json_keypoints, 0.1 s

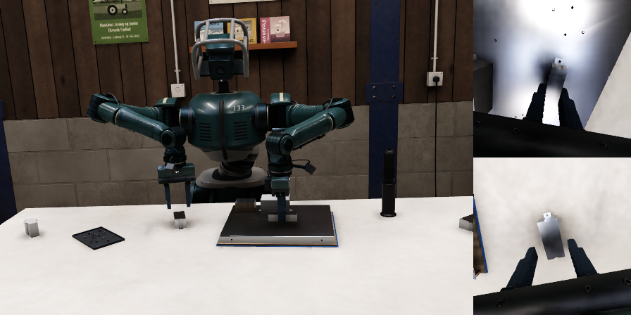R 444 -114 827, 0 0 -100, 26 -97 0, 48. L 540 203 815, 0 0 -100, 100 -6 0, 20. Base. Camera 1863 202 1279, -97 -9 -21, -8 100 -5
{"right": {"points": [444.2, -114.1, 947.0, 435.6, -81.1, 827.0, 453.3, -147.0, 827.0]}, "left": {"points": [540.1, 202.8, 935.3, 559.4, 201.9, 815.3, 519.7, 204.2, 815.4]}, "base": [0.0, 0.0, 0.000]}

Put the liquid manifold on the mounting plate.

{"right": {"points": [444.1, -114.2, 947.1, 435.5, -81.2, 827.2, 453.2, -147.0, 827.1]}, "left": {"points": [538.9, 200.6, 928.3, 553.0, 200.4, 808.3, 524.2, 202.1, 808.4]}, "base": [0.0, 0.1, 0.000]}
